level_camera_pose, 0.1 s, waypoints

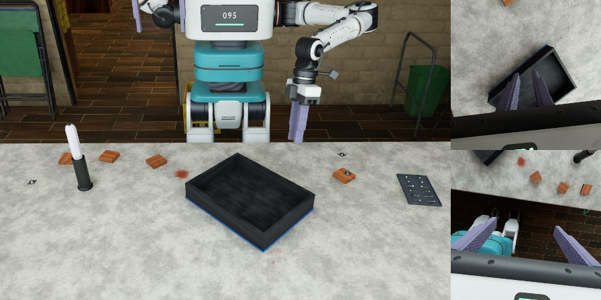R -206 355 1237, 0 100 0, -100 0 -1, 128. L 209 604 970, -8 97 -23, 27 -20 -94, 28. Base. Camera 781, 0 56 83, 100 0 0
R449589559500600500400500499128 L552651493492597477527480406028 B500500500

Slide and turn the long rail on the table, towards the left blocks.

R449589559500600500400500498128 L550653492493598479513480403028
